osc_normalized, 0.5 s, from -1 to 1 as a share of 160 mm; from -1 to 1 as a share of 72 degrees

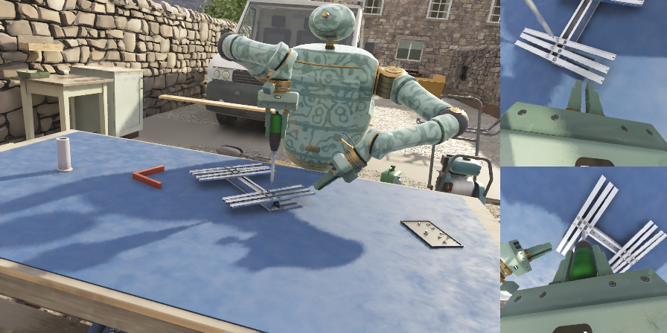R 572 -47 223, 3 4 -100, 16 -99 -4, 34. L 526 94 75, 5 -67 -74, -88 32 -35, 9. Base. Camera 1591 231 457, -90 -31 -31, -35 93 9

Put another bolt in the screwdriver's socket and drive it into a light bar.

[0.012, 0.057, -0.165, 0.004, -0.003, 0.000, 0.55, -0.072, 0.768, -0.039, 0.239, -0.104, -0.191, 0.83, 0.000, 0.000, 0.000]
